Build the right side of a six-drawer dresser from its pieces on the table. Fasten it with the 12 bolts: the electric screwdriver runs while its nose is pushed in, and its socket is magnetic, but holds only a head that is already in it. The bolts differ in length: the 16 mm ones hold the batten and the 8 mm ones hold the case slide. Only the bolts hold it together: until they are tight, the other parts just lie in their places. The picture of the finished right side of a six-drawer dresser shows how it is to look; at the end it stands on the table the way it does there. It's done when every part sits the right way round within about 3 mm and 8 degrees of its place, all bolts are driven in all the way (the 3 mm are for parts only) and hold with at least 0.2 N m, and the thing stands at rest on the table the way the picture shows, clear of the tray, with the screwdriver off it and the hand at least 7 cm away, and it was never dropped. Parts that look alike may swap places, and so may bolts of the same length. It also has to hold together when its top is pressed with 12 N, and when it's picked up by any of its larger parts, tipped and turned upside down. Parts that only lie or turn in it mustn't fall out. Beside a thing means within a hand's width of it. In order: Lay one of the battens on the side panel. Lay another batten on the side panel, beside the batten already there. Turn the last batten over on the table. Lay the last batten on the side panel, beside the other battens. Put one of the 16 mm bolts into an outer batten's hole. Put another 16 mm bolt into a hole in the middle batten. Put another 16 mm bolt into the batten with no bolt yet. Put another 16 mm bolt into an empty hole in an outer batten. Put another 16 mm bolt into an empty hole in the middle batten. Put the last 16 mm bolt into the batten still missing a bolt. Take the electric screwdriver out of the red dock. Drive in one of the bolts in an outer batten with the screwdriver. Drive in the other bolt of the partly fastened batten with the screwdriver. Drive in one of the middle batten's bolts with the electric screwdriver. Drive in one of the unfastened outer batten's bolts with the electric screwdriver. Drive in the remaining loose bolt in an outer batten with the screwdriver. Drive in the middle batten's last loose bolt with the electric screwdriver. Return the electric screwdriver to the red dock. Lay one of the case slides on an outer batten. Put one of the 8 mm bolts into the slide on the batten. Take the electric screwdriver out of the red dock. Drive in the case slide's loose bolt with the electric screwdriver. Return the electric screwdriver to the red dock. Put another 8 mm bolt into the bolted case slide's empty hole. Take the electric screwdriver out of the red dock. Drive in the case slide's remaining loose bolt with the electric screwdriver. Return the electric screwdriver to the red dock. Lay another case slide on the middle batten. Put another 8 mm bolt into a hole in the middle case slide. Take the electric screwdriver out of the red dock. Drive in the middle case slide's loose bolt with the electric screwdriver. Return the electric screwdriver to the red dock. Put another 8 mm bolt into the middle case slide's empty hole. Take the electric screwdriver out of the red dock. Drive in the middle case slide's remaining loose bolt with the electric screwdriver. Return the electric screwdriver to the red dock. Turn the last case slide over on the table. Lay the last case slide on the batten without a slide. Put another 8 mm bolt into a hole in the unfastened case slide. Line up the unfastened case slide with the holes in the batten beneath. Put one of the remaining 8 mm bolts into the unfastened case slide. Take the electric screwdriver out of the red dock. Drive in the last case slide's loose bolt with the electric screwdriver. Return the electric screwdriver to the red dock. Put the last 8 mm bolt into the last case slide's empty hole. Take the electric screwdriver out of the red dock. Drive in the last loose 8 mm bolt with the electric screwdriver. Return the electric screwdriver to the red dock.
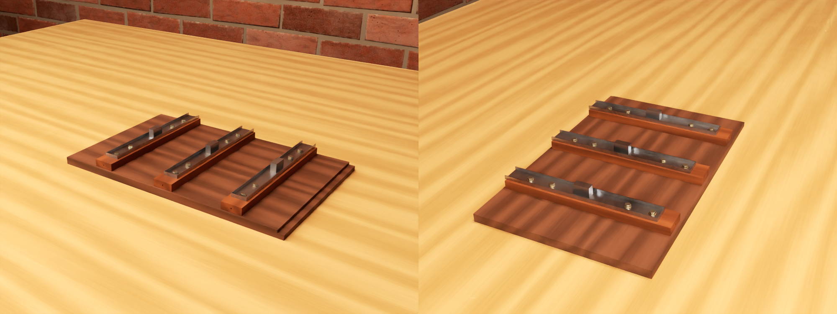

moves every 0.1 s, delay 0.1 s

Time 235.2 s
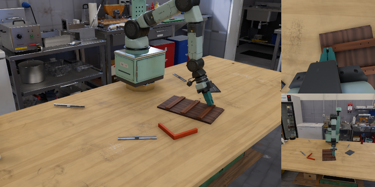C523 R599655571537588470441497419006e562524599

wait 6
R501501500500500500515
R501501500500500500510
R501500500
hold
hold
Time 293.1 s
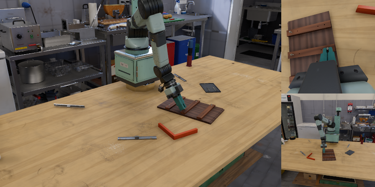C523 R560655558547582468440503420006e514528568

hold
hold
R500501500
hold
R500501500
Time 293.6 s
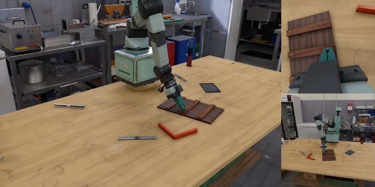C523 R560656558547582468440503420006e514528568

R500501500
R500501500
R500501500
R500501500
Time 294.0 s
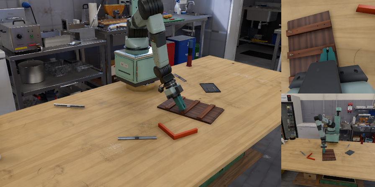C523 R560656558547582468440503420006e514529567

R500501500
R500501500
hold
hold
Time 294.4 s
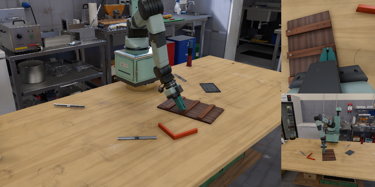C523 R560656558547582468440503420006e514529567

R500501500
hold
hold
hold
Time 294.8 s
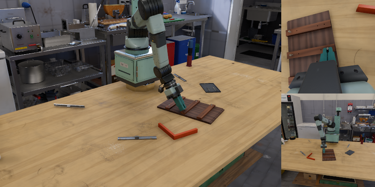C523 R560656558547582468440503420006e514529567

hold
hold
hold
hold
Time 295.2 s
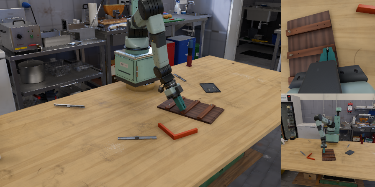C523 R560656558547582468440503420006e514529567

R500501500500500500514
R500500500500500500510
R500499499
hold
hold
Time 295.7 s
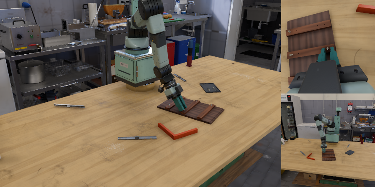C523 R560656558547582468440503420016e514529567

hold
hold
hold
hold
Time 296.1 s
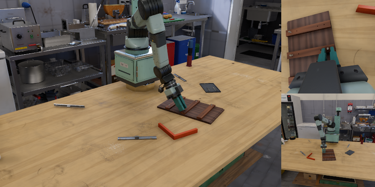C523 R560656558547582468440503420016e514529567

hold
hold
hold
hold
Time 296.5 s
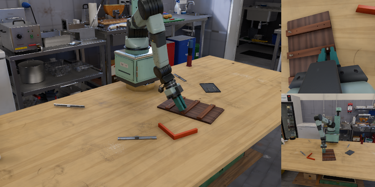C523 R560656558547582468440503420016e514529567

hold
hold
hold
hold
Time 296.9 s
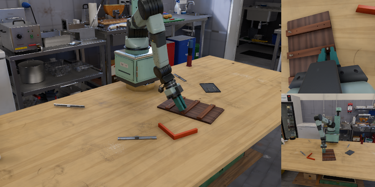C523 R560656558547582468440503420016e514529567

hold
hold
hold
hold
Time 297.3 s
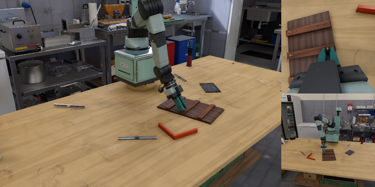C523 R560656558547582468440503420016e514529567

hold
hold
hold
hold
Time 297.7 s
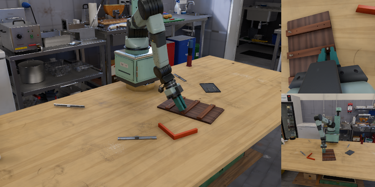C523 R560656558547582468440503420016e514529567

hold
hold
hold
hold
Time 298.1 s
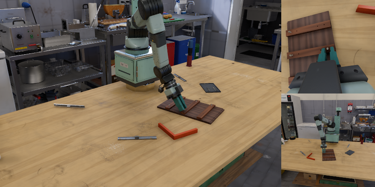C523 R560656558547582468440503420016e514529567

hold
hold
hold
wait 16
R501493501
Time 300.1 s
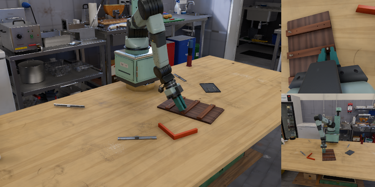C523 R560656558547582468440503420016e514529567

R502484502501500500484
R510480513503499501500
R521481527506497502500
R528485540508495503500
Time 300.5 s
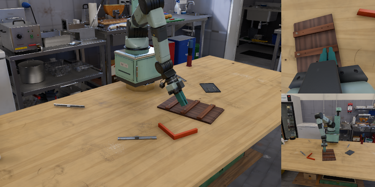C523 R564648564547584473442506419000e518520573

R528491545508495504500
R528496548508495505500
R525500546507495506500
R525500548507495507500
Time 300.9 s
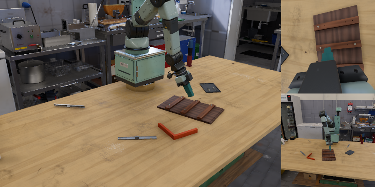C523 R575646581543589485447511416000e528516579

R524500547507495507500
R524500545506495507500
R526501546505495508500
R526501546504496508500
